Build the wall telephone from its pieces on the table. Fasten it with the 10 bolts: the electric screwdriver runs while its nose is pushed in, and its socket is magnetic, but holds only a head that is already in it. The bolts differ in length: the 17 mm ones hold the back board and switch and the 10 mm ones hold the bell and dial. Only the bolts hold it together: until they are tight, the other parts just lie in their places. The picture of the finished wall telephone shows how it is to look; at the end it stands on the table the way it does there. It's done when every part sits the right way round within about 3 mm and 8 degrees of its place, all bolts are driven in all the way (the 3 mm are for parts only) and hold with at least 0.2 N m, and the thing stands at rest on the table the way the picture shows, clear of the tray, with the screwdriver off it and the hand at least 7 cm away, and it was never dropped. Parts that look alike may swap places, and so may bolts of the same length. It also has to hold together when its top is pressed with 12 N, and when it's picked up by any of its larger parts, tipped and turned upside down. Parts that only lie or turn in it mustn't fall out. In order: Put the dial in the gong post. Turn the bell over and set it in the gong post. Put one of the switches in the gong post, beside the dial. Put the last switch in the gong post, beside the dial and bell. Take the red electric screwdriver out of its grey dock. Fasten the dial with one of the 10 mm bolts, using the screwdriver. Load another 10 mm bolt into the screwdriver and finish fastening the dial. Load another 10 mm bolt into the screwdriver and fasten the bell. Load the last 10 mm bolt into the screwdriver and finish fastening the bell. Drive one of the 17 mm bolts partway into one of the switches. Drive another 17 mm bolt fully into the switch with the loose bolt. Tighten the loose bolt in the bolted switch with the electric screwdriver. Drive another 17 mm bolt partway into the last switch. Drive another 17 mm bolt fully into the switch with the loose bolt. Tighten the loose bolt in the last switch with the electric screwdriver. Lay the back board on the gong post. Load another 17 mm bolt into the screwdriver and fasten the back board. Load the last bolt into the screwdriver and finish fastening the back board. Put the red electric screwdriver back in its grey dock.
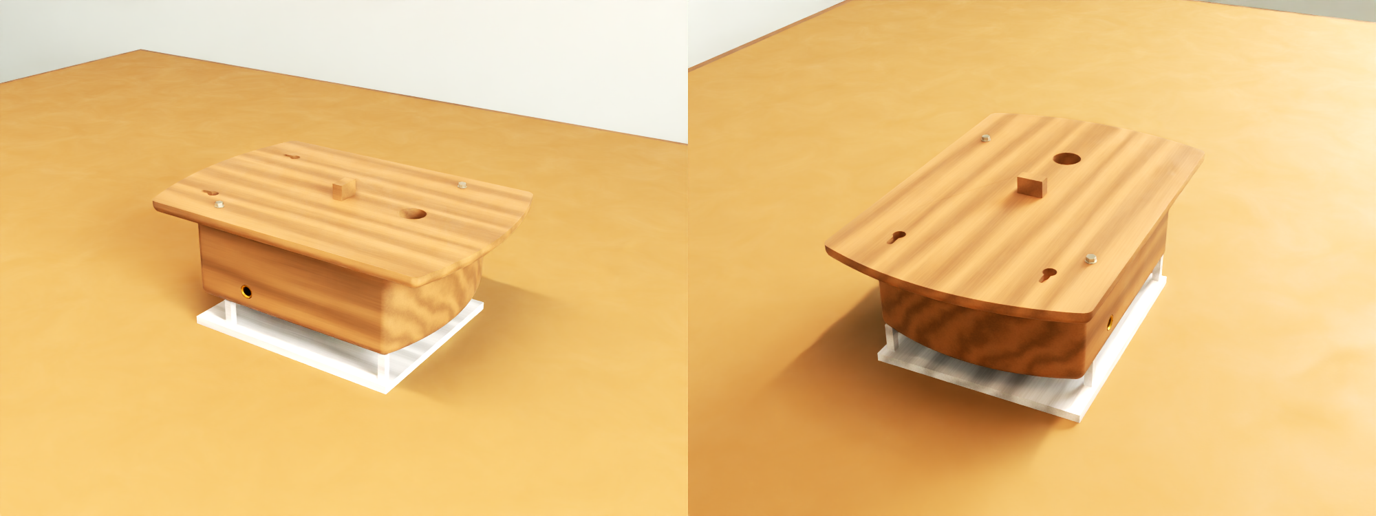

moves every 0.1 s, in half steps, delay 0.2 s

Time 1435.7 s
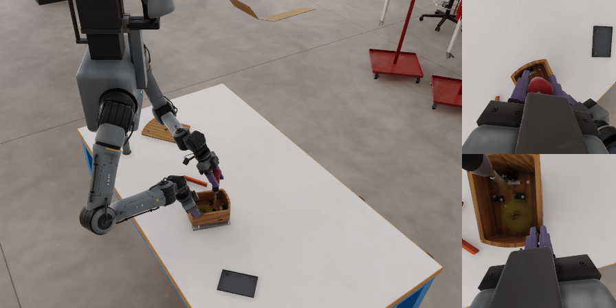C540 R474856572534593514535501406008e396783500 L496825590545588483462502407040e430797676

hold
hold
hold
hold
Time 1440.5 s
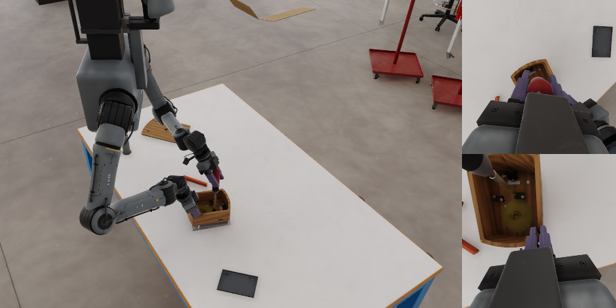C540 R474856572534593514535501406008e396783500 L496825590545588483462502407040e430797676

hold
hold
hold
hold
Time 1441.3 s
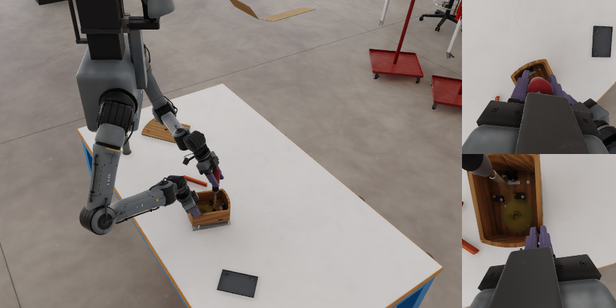C540 R474856572534593514535501406008e396783500 L496825590545588483462501407040e430797676

hold
hold
hold
hold
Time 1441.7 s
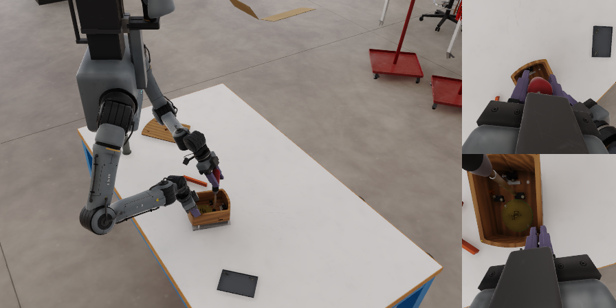C540 R474856572534593514535501406008e396783500 L496825590545588483462501407040e430797676

hold
hold
hold
hold
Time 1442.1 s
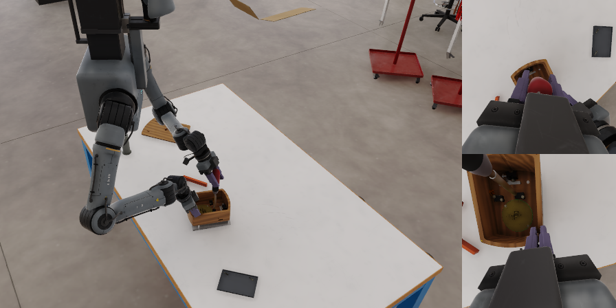C540 R474856572534593514535501406008e396783500 L496825590545588483462501407040e430797676

hold
hold
hold
hold
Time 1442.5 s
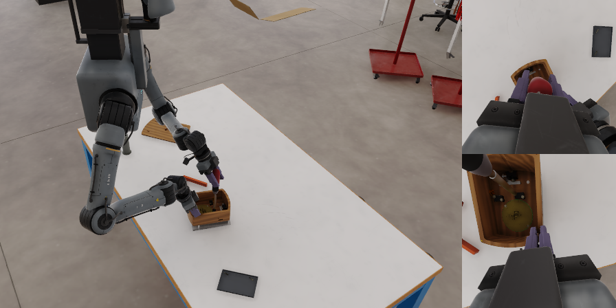C540 R474856572534593514535501406008e396783500 L496825590545588483462502407040e430797676

hold
hold
hold
hold
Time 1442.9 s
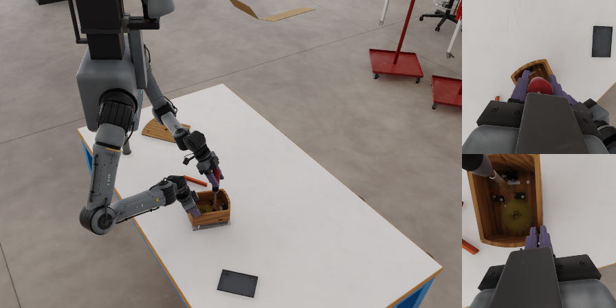C540 R474856572534593514535501406008e396783500 L496825590545588483462502407040e430797676

hold
hold
hold
hold
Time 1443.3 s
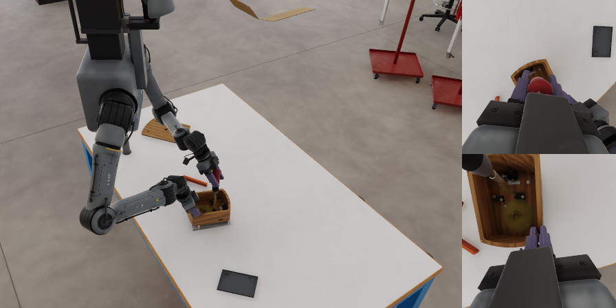C540 R474856572534593514535501406008e396783500 L496825590545588483462501407040e430797676

hold
hold
hold
hold
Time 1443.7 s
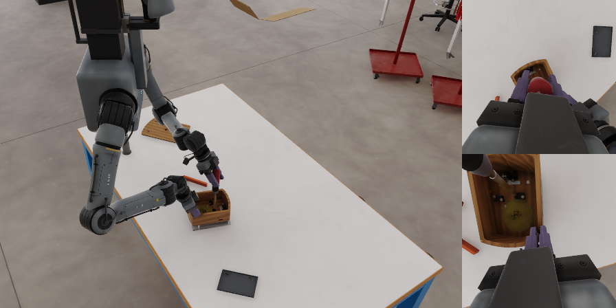C540 R474856572534593514535501406008e396783500 L496825590545588483462501407040e430797676

hold
hold
hold
hold
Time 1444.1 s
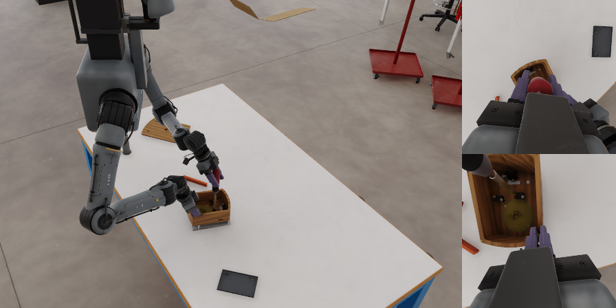C540 R474856572534593514535501406008e396783500 L496825590545588483462501407040e430797676

hold
hold
hold
hold
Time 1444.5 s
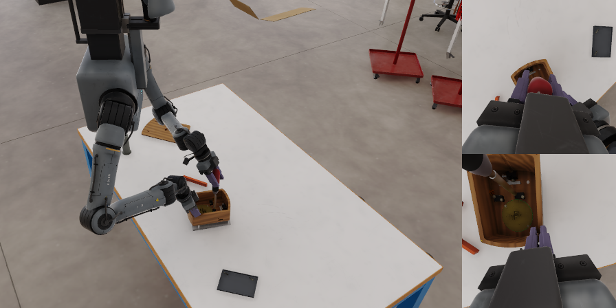C540 R474856572534593514535501406008e396783500 L496825590545588483462502407040e430797676

hold
hold
L498502501
hold
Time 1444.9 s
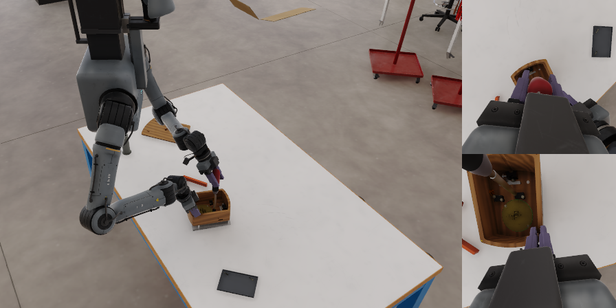C540 R474856572534593514535501406008e396783500 L496825590545588483462502407040e430797676

hold
hold
hold
hold
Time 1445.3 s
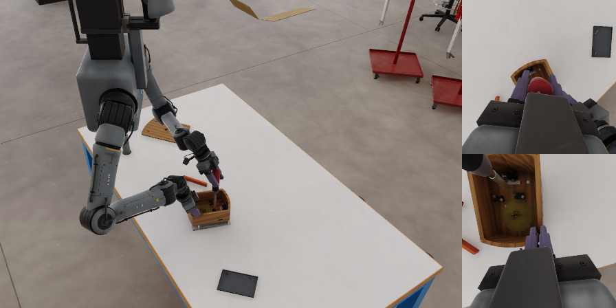C540 R474856572534593514535501406008e396783500 L496825590545588483462501407040e430797676

hold
hold
hold
hold
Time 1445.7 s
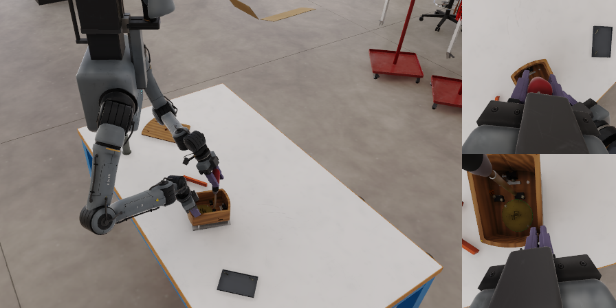C540 R474856572534593514535501406008e396783500 L496825590545588483462501407040e430797676

hold
L501502502
L501504502
L499508503
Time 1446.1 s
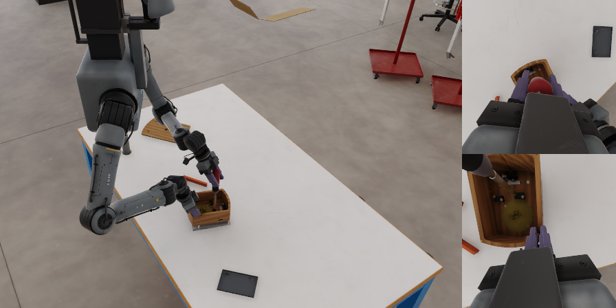C540 R474856572534593514535501406008e396783500 L496825590545588483462501407040e430797676

L499510503
L499510503
L500510500
hold
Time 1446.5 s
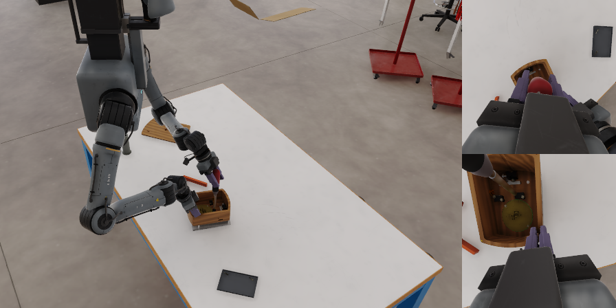C540 R474856572534593514535501406008e396783500 L496826590545588483462501407040e429797676

L499508503
L499508503
hold
hold
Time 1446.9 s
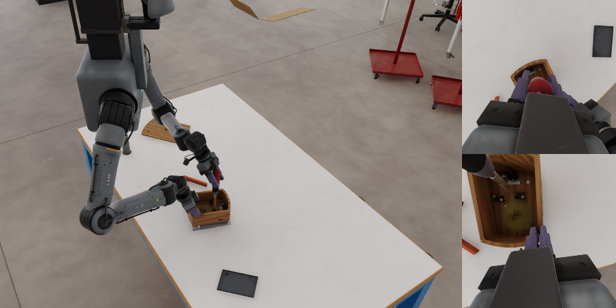C540 R474856572534593514535501406008e396783500 L496826590545588483462501407040e429797676

hold
L499508503
hold
L501510502
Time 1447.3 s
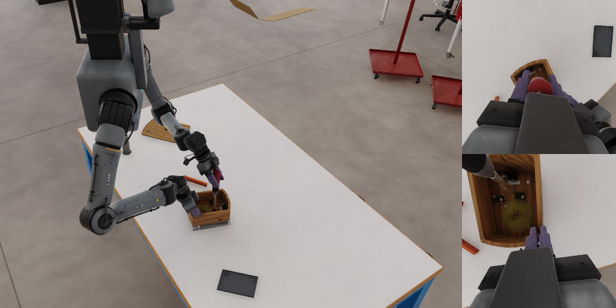C540 R474856572534593514535501406008e396783500 L496826590545588483462501407040e429797676

hold
hold
hold
L498508501
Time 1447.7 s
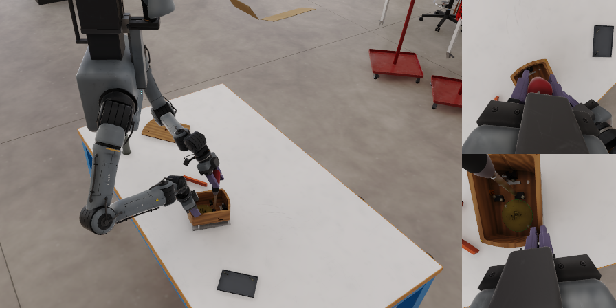C540 R474856572534593514535501406008e396783500 L497827590544588483462501407040e429797676

hold
hold
hold
L499508503
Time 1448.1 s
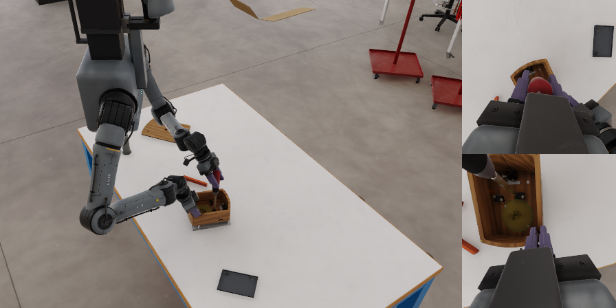C540 R474856572534593514535501406008e396783500 L496827590545588483462501407040e429797676

hold
hold
hold
L499510503
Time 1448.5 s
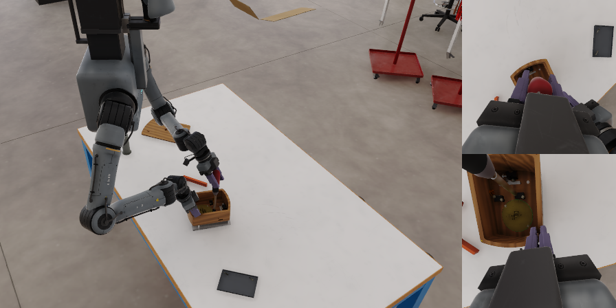C540 R474856572534593514535501406008e396783500 L496827590545588483462501407040e429797676

hold
L500508500
hold
hold
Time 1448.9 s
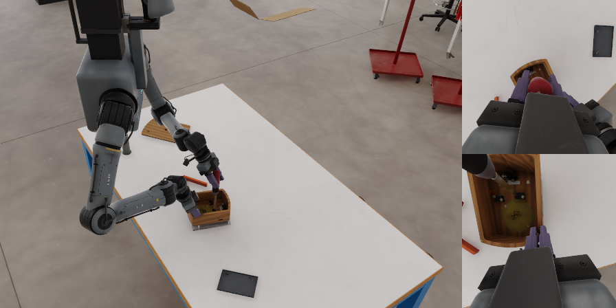C540 R474856572534593514535501406008e396783500 L496827590545588483462501407040e429797676

hold
hold
hold
hold
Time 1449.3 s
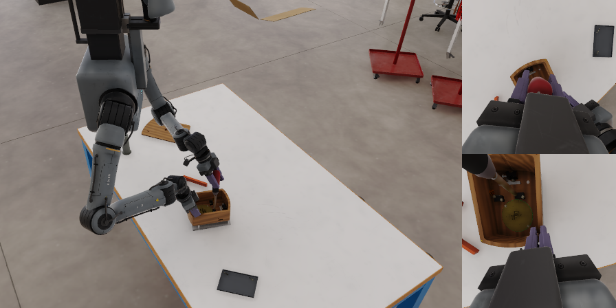C540 R474856572534593514535501406008e396783500 L497827590545588483462501407040e429797676

hold
hold
hold
hold
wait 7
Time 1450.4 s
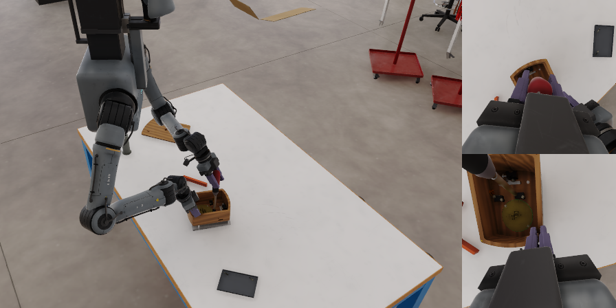C540 R474856572534593514535501406008e396783500 L496827590545588483462501407040e429797676

hold
hold
hold
hold
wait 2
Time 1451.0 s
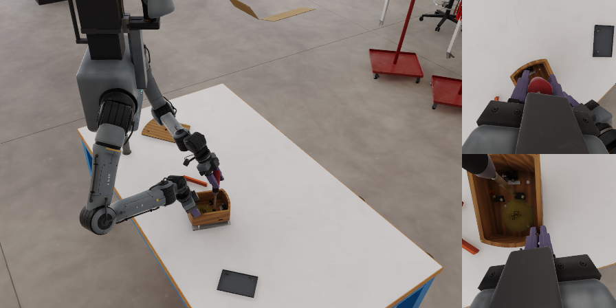C540 R474856572534593514535501406008e396783500 L497827590545588483462501407040e429797676

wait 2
L499502503
L499496503
L500496504500492500500
L500500504502484499500
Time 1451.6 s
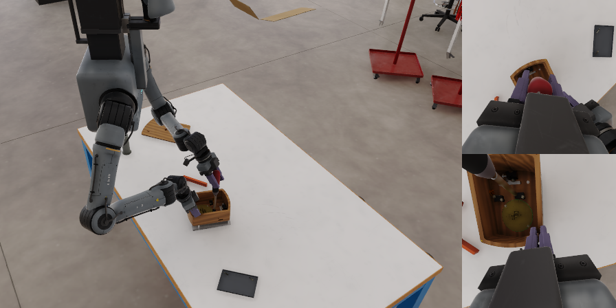C540 R474856572534593514535501406008e396783500 L496826590545588483462501407040e429797676

L502498503502486499500
L501492502
L500480500
L500464500
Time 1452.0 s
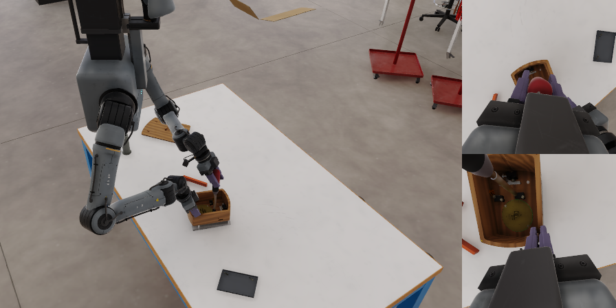C540 R474856572534593514535501406008e396783500 L497826591546588486471501404040e434796677

R497500499 L502448499
R497486499500500500514 L502436499
R501458502 L502438499
R505434501 L500452500
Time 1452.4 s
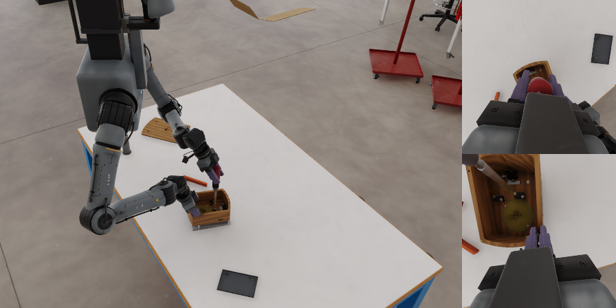C540 R473855572534593514535501406008e395783499 L497817591546588487470502405040e439793676

R504432502 L498472501
R498444501
R499466498
R499488498
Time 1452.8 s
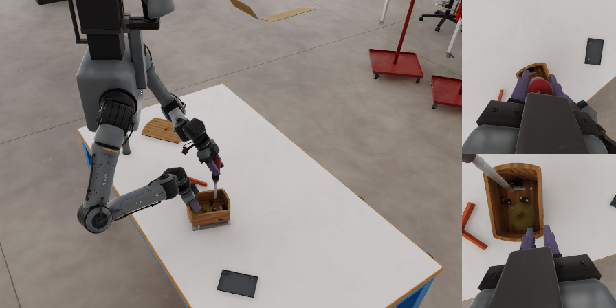C540 R474842572535593514535501406022e389787508 L497808591546588487470501405040e441792676

L502498499
hold
hold
hold
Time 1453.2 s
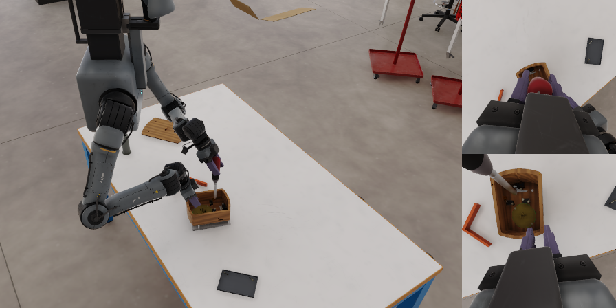C540 R474839572535593514535501406022e388789512 L497808590546588487470501405040e441792676

R502500499
hold
hold
hold
hold
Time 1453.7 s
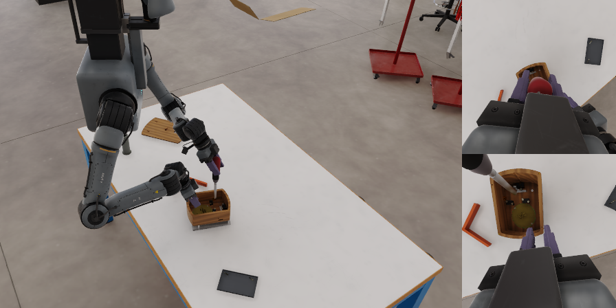C540 R474839572534593514535501406022e388789512 L497809591546588487470501405040e441792676

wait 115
L502494492495500499500
L508484477484500496500
L510476462473500493500
L511472450466500489500
L509476460472500491500
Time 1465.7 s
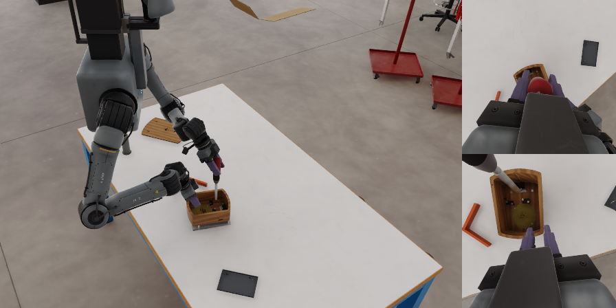C540 R474839572534593514535501406022e388789512 L498806587548585480470494405040e437794673

L507486480485500495500
L503494494
hold
hold
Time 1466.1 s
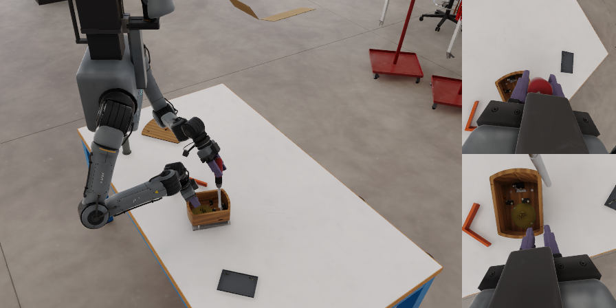C540 R474839572534593514535501406022e388789512 L500803580553578466470480407040e432796670

hold
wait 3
B500501500
B500506501
B499513503
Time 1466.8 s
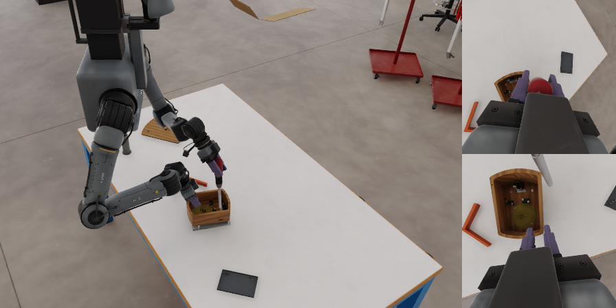C540 R474839572534593514535501406022e388789512 L500803580553578466470480407040e432796670

B499521504
B498528505
B498535506
B497541508
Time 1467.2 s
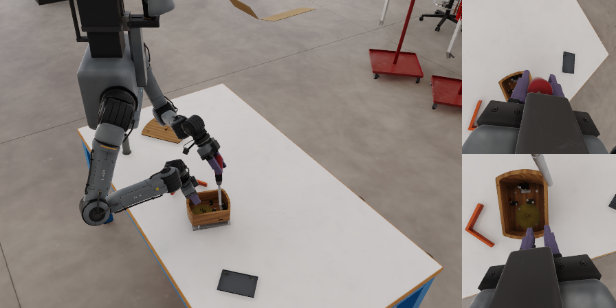C540 R473839579534593514536501407022e388789521 L499803588553578467471480406040e430796679

B497547509
B497552509
B496556510
B496560511
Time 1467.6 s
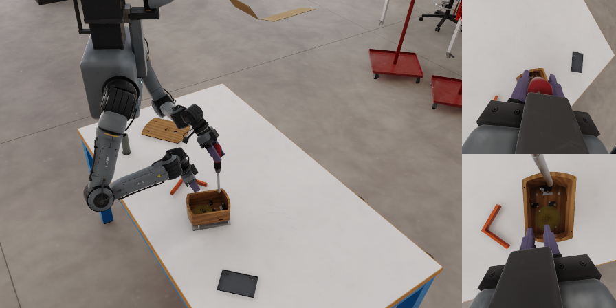C540 R471839601534593515538501408022e388789541 L497803610554578468473480406040e426796700

B496564512
B495567513
B495568513
B495569513
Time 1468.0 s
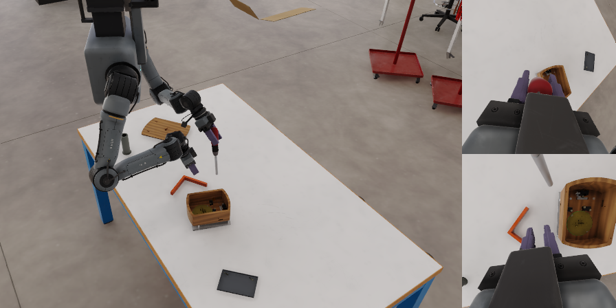C540 R468839631533593516542501409022e387789569 L493803641555578470476480405040e419796730

B495570513
B495570513
B495568513
B496566512
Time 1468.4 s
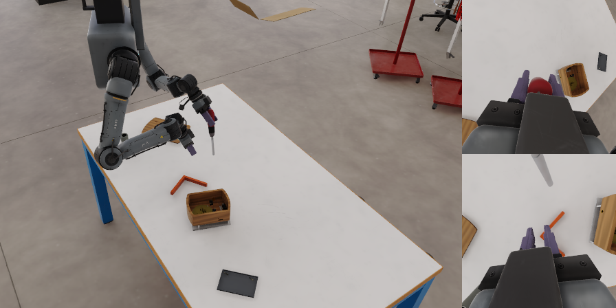C540 R463839665533593517545501411022e384789599 L488803676556578472480480404040e409796761

B496563511
B496560511
B496556511
B496551510
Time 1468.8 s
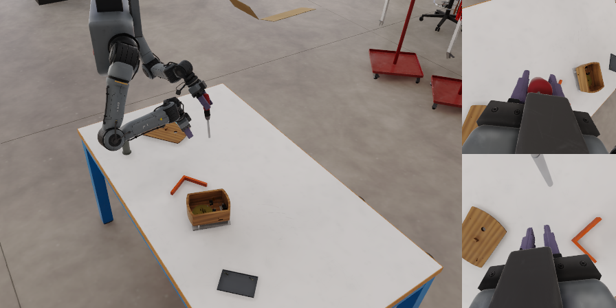C540 R457839696532593519548501413022e381789627 L481803708557578474484480403040e400796790

B497546508
B498540507
B498534506
B498527505
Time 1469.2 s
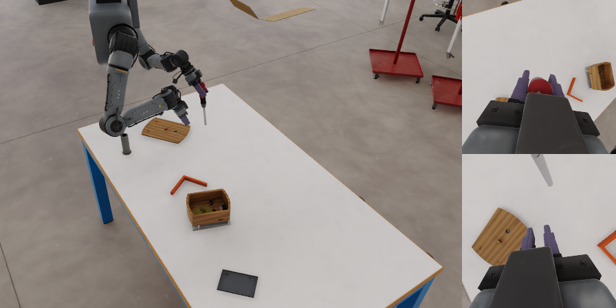C540 R451839720531593520551501414022e377789648 L475803733558578476487480403040e392796811

B499520504
B499513503
hold
hold
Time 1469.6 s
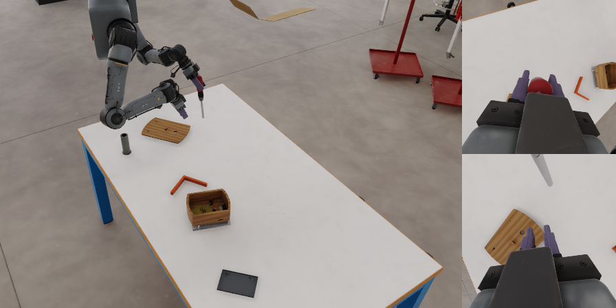C540 R448839732531593520552501415022e376789657 L472803745558578477488480403040e389796820

hold
hold
hold
hold
